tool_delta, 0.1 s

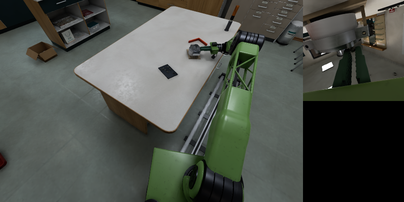R 421 646 1009, -99 12 9, -9 0 -100, 10. Base. Head 10 55. Camera 724, 0 82 57, 100 0 0

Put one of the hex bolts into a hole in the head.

R500500500500500500515 B500500500
